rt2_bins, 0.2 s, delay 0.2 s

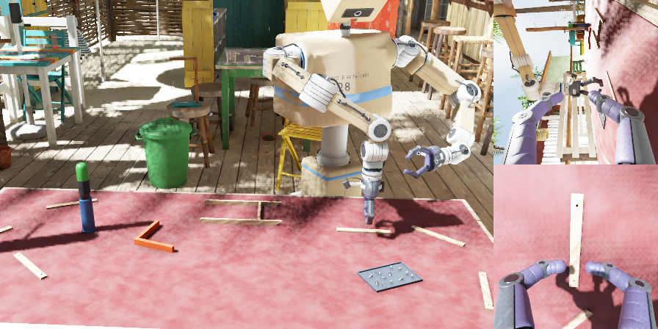R 418 -163 41, 0 -1 -100, -84 54 -1, 25, tips 0 -21 130, 0 20 130. L 321 82 155, 1 -100 0, 0 0 -100, 36, tips 0 27 146, 0 -26 147. Base. Camera 1566 -1186 828, -82 43 -37, 46 89 0

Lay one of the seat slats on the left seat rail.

0 127 125 116 128 128 128 205 128 128 128 128 128 128 128 128 128 128 128 128 183 128 128 128 128 128 128 128 128 128
